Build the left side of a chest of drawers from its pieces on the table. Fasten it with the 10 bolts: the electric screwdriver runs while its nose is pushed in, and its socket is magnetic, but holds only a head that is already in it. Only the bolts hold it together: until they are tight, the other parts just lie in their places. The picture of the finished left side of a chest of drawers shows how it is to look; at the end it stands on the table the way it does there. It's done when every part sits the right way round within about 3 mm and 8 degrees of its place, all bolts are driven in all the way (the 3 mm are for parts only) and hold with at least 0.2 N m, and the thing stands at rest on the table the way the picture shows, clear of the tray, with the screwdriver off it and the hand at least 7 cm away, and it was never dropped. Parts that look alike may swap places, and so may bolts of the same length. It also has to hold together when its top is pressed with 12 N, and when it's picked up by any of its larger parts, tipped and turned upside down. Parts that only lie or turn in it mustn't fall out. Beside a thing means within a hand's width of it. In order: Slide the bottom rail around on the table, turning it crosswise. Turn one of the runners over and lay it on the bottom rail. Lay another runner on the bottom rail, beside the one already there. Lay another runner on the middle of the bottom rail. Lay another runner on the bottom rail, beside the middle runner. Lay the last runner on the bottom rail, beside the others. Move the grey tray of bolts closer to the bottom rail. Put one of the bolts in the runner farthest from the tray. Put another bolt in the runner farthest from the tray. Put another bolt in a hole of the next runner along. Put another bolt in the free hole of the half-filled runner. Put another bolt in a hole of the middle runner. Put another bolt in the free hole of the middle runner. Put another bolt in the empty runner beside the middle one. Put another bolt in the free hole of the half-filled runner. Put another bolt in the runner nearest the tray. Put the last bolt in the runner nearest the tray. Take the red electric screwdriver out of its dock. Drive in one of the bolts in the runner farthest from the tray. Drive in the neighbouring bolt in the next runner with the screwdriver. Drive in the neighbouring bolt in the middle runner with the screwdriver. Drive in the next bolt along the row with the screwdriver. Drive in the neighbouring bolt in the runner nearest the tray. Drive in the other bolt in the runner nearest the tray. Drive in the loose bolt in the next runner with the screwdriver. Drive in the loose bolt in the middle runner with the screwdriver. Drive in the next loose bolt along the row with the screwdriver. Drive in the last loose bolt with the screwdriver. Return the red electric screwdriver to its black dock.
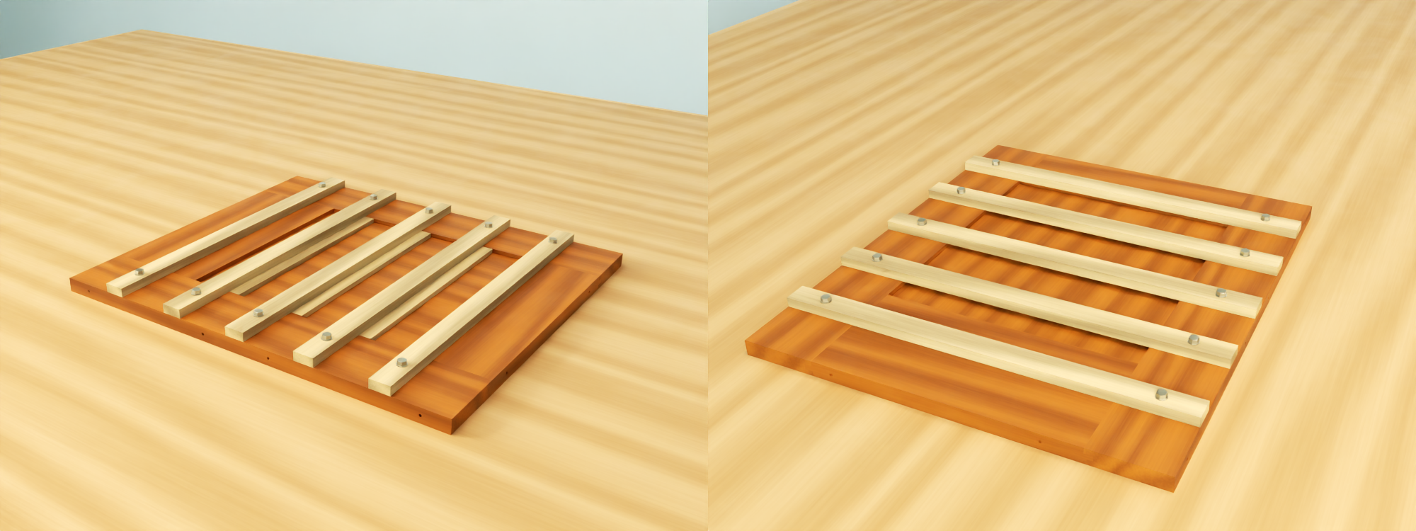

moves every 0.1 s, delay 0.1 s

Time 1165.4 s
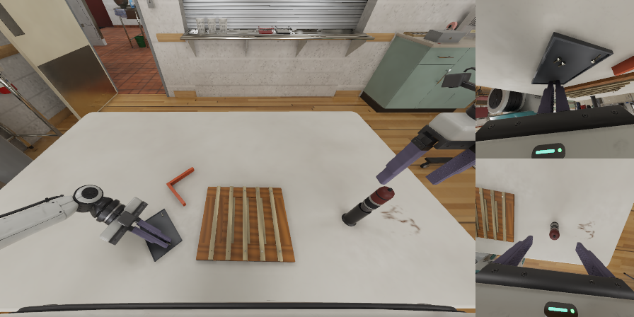C547 R601584307499600502600501499114e633542244 L439648287574562473535499594006e367569246 E500548

L500493500
L501488502501502501500
L503486503501505502500
L508487506502511504500
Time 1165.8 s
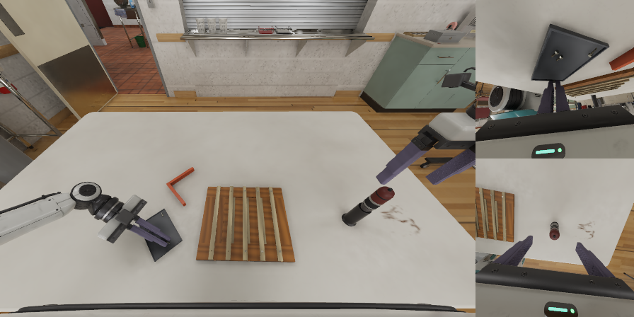C547 R601584307499600502600501499114e633542244 L439644287573563472537498593006e366567246 E500548

L512490508504517507500
L513492510505520509500
L514494511506521509500
L514495511507522508500e520505536
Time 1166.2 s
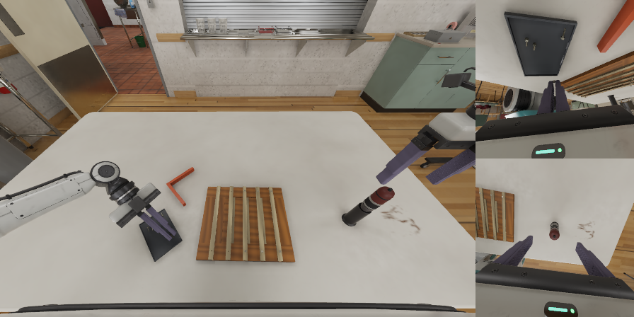C547 R601584307499600502600501499114e633542244 L444640291557572460559498581006e370570255 E500548

L514496512508523508500
L514496512509523508500
L514496511509522507500
L513496511510522505500
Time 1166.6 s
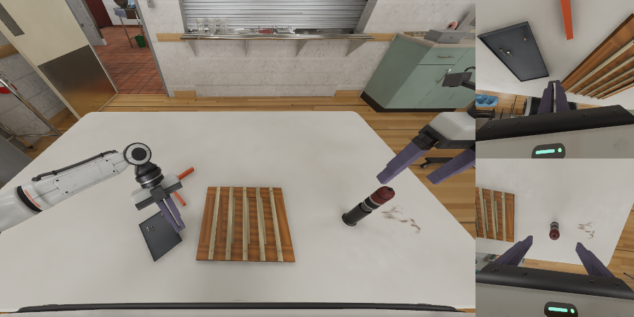C547 R601584307499600502600501499114e633542244 L451637297529584454585498552006e383572273 E500548

L513497512511523504500
L514497513511523504500
L513497513511523504500
L512498513512522502500
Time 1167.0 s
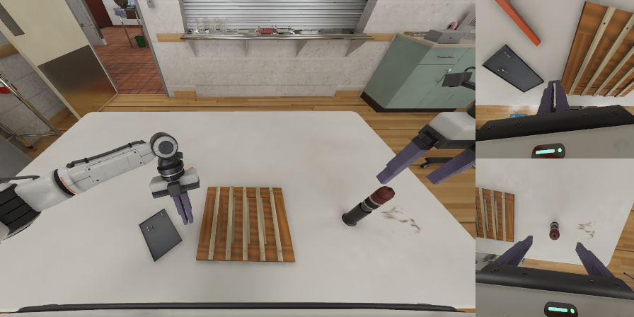C547 R601584307499600502600501499114e633542244 L456636302511591461597498523006e390572281 E500548

L512499513511521500500
L512499513511522500500
L513499513512523499500
L513499513511522498500
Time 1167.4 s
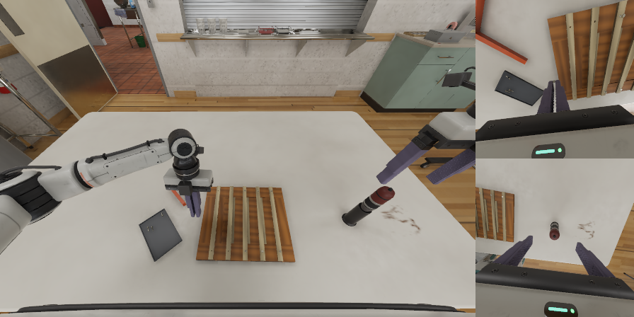C547 R601584307499600502600501499114e633542244 L462635308499597475599498489006e398570287 E500548

L512500513511521497500
L513501514511522496500e503494504
L513501515511523495500
L514501516510523494500
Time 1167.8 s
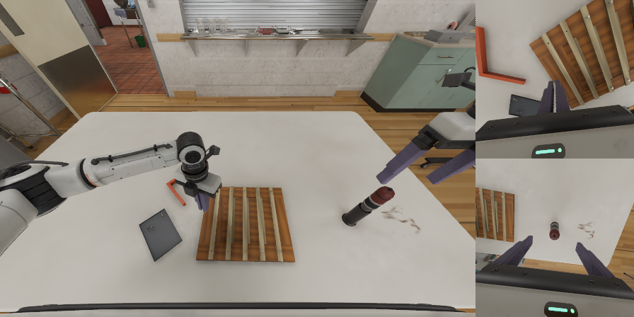C547 R601584307499600502600501499114e633542244 L467636314499600493590498456006e400569289 E500548

L513502515509523494500
L512502515509522493500
L512502515509521492500
L513503514508522491500
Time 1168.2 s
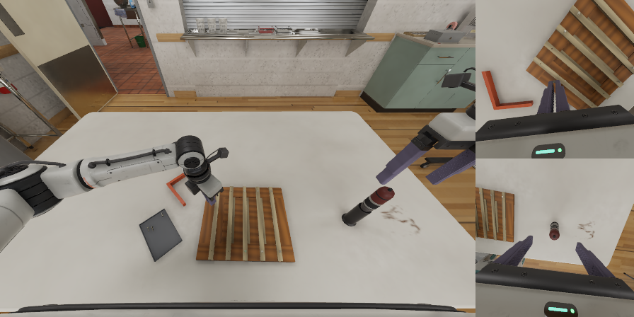C547 R601584307499600502600501499114e633542244 L473636321508600505570498428006e399568289 E500548

L514504515507523490500
L514504516506522490500
L514503516505521490500
L514503516504522490500
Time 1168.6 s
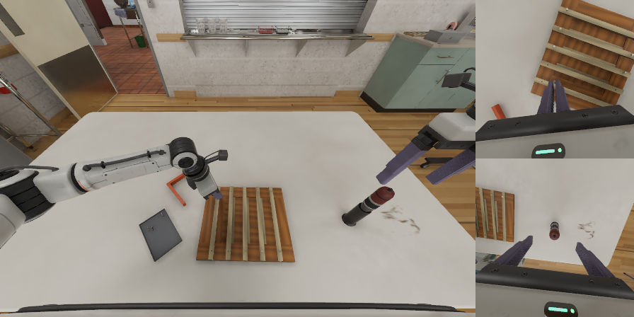C547 R601584307499600502600501499114e633542244 L479638327525596510541498409006e396569287 E500548

L514504516504522489500
L514504514503521489500
L513503512502519490500
L510503509502515493500
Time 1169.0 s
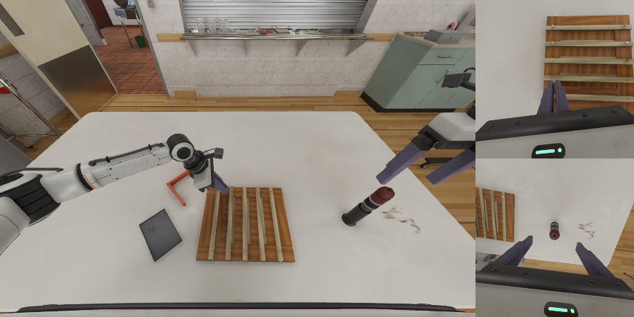C547 R601584307499600502600501499114e633542244 L486640335544590502507498400006e398572287 E500548

L507502507501510495500
L504500504501505497500
hold
hold
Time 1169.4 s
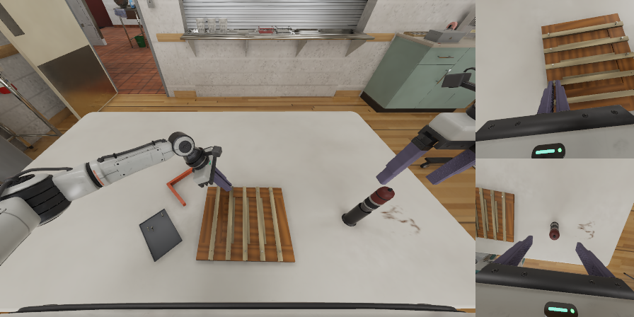C547 R601584307499600502600501499114e633542244 L488640337548588498497500400006e400573287 E500548

hold
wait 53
L500501500
L500503500
L500505500
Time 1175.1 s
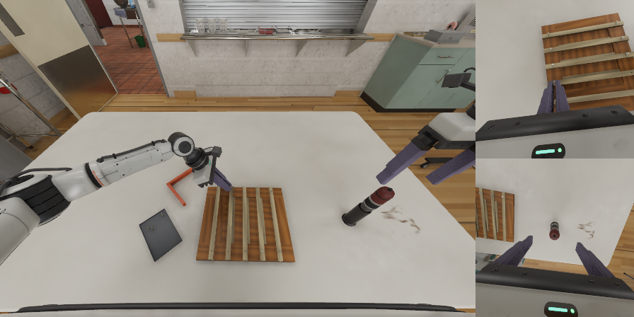C547 R601584307499600502600501499114e633542244 L488641337548588499498500400006e400573287 E500548

L500507500
L500508500
L500506499
L500504500
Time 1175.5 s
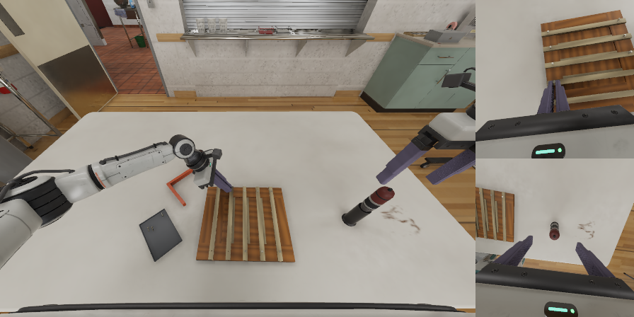C547 R601584307499600502600501499114e633542244 L488643337548588499497500400006e400574287 E500548

L500503500
L500502500
L500502500
L500502500
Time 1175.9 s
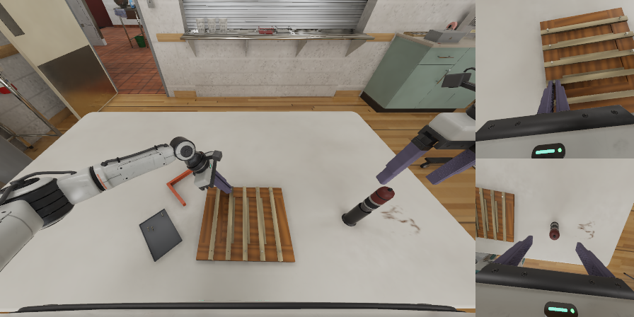C547 R601584307499600502600501499114e633542244 L488645336548588499497500400006e401575287 E500548

L500502500
L500503500e501497502
hold
L500501501
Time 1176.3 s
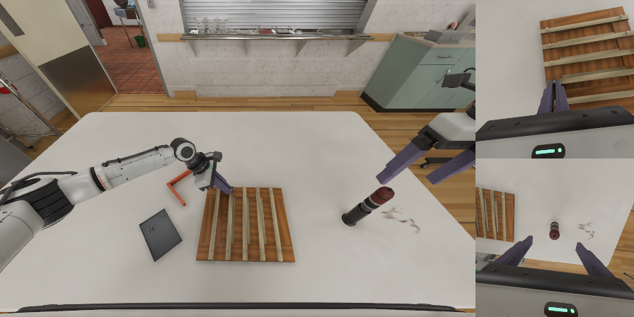C547 R601584307499600502600501499114e633542244 L488646336548588499498500400006e401574287 E500548

hold
hold
hold
hold
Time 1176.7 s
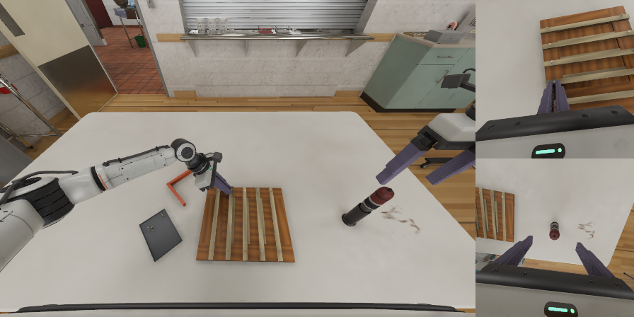C547 R601584307499600502600501499114e633542244 L488646337548588499497500400006e401574287 E500548

hold
hold
hold
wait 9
L499500500500500500514
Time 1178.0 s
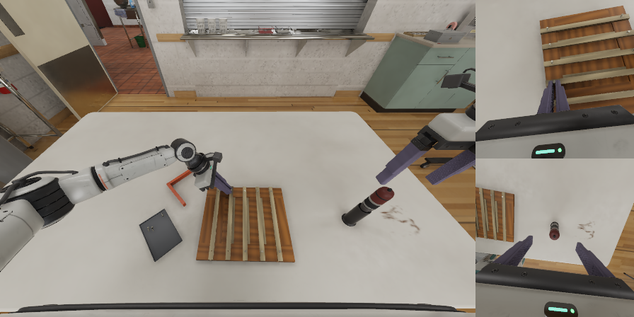C547 R601584307499600502600501499114e633542244 L488646337548588499497500400006e401574287 E500548

L499501500499500500506
hold
hold
hold
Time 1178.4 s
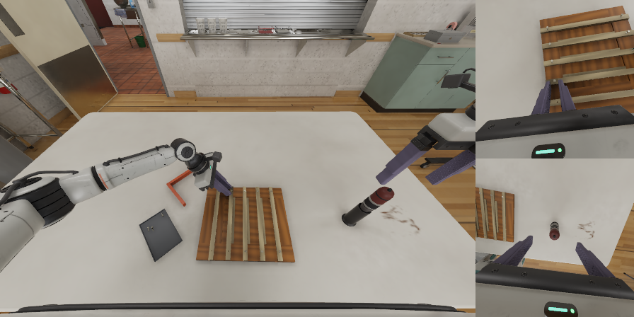C547 R601584307499600502600501499114e633542243 L488646337548588498497499400020e401574287 E500548

hold
hold
L501497500
L500494500500500500509
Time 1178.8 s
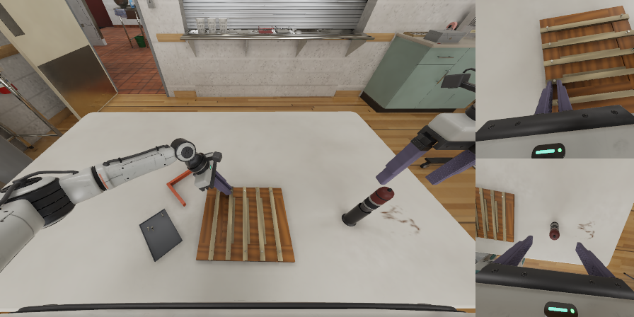C547 R601584307499600502600501499114e633542243 L488646337548588498497499400012e401574287 E500548

L496489498501499501500
L491485495500498502500
L483485491500496504500
L474488486500493506500
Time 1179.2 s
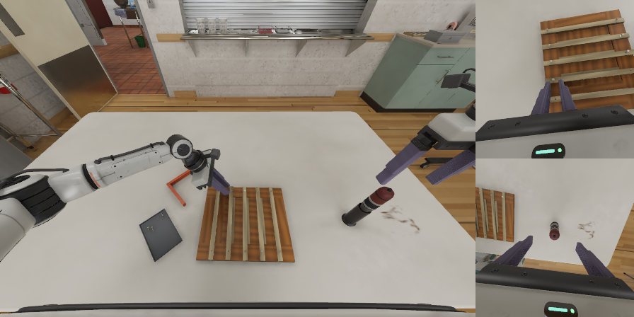C547 R601584307499600502600501499114e633542244 L485641335546589499500499400021e398572286 E500548

L466491482499491507500
L462493479498491508500
L459495478498490509500
L458497478498490509500
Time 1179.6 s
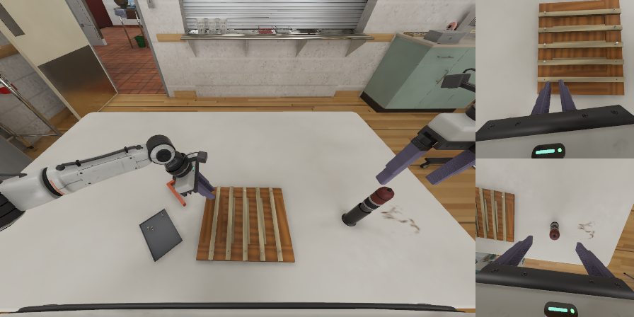C547 R601584307499600502600501499114e633542243 L468637326534594505516499401021e384566278 E500548

L458500477498490509500
L459502477497490509500
L459503477496490509500
L459504478496489509500
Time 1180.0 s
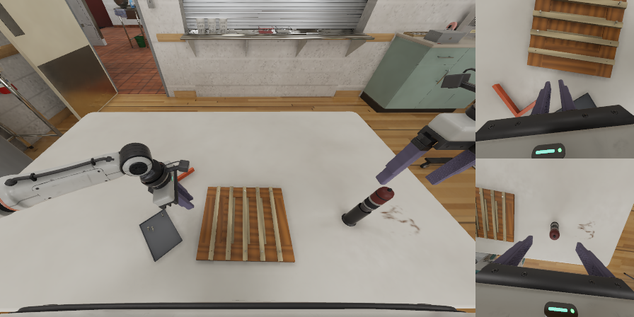C547 R601584307499600502600501499114e633542244 L452637317522597506529499404021e377563271 E500548

L460507479497490508500e485489482
L462509479496491508500
L463509480496491508500
L464510481496491507500
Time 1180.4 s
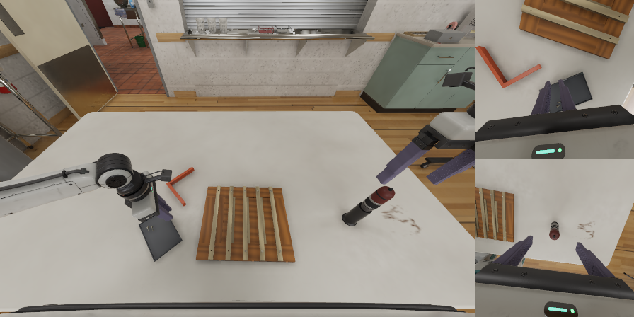C547 R601584307499600502600501499114e633542244 L434639308509600503543499410021e370558262 E500548

L470509484496492506500
L479506488497494504500
L489504494499497503500
hold
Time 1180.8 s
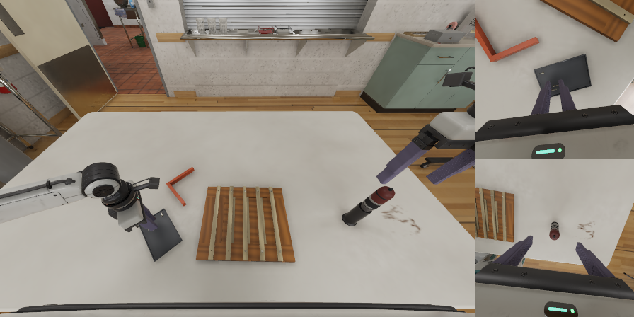C547 R601584307499600502600501499114e633542244 L423643301501600500553499415021e366556256 E500548

L500500500
hold
hold
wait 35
L500502500
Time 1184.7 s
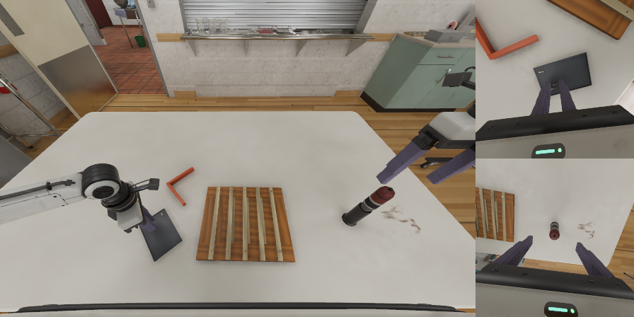C547 R601584307499600502600501499114e633542244 L423643301501600500553499415021e366556256 E500548

L500505500
L500508499
L500510499500499500500
L500510499
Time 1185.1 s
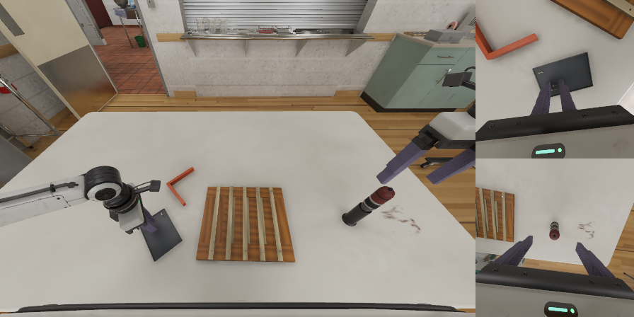C547 R601584307499600502600501499114e633542244 L423646301501600499553499415021e367557256 E500548

L500508500
L500506500
L500504500
L500503500
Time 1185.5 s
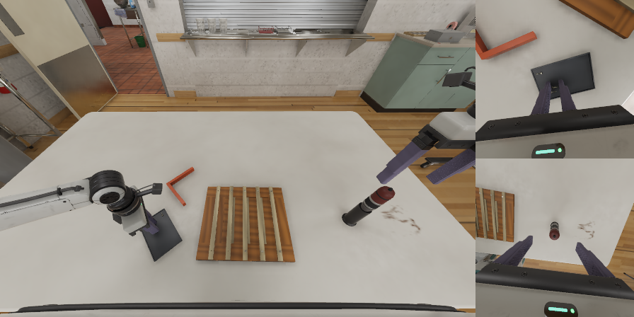C547 R601584307499600502600501499114e633542244 L423649301501600499554499416021e367558256 E500548

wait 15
L500500500500500500492
hold
hold
hold
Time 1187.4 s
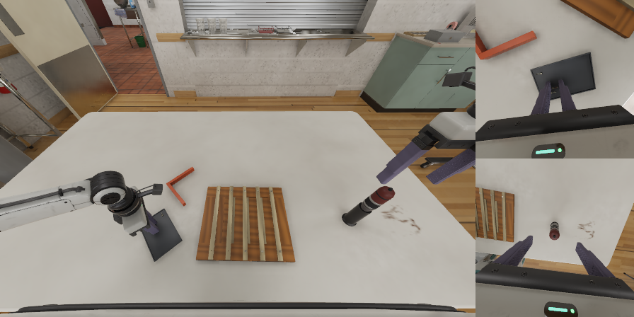C547 R601584307499600502600501499114e633542244 L423649301501600500554499416021e367559256 E500548

hold
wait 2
L500499500
L500498500
L500497500500502500500
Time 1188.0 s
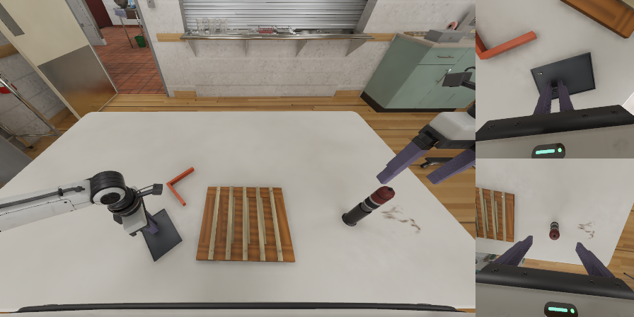C547 R601584307499600502600501499114e633542244 L423649301501600500554499416016e367559256 E500548

L500496499500504500500
L500496499500511500500
L501498499500519500500
L501499498499524500500
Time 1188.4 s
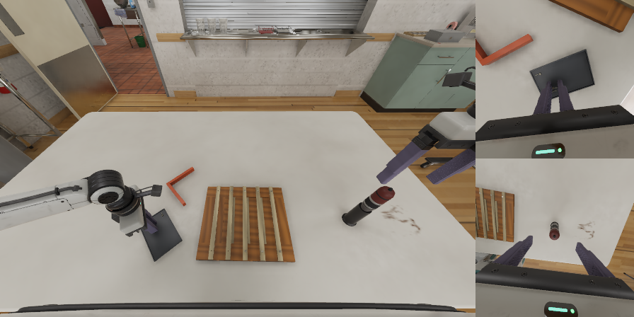C547 R601584307499600502600501499114e633542244 L423648301500600500543499410016e367558256 E500548

L501500498499525500500
L501500498500525500500
L501500497500526500500
L501500497500526500500
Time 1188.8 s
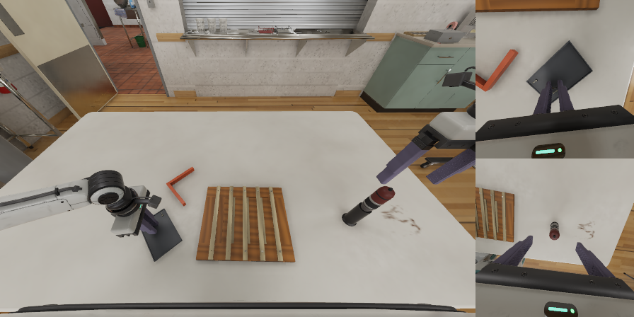C547 R601584307499600502600501499114e633542244 L423647300500600499506499400016e367558256 E500548

L501500497500526499500e499495501
Re500498499 L501500498500525499500
L501501498500524500500
L501503498500519500500
